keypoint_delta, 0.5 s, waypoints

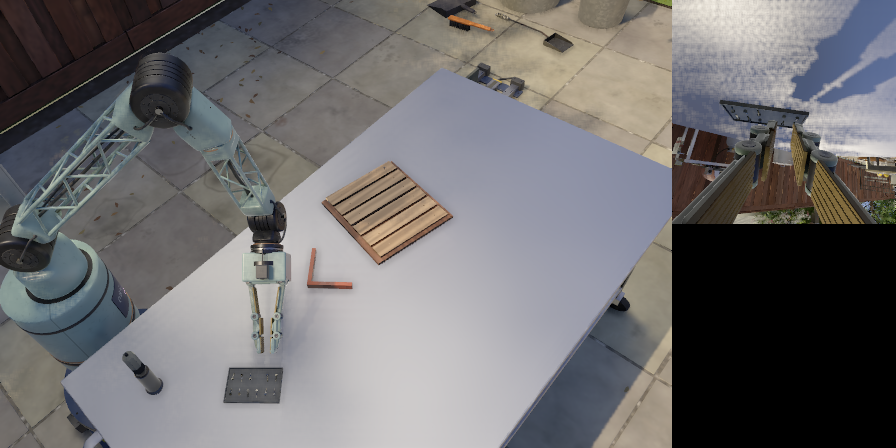R -324 1346 686, -4 51 -86, 100 0 -4, 22. Base. Camera 1404, -8 78 62, 99 10 0

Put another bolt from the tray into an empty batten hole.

R477524459499481490499481490 B500500500
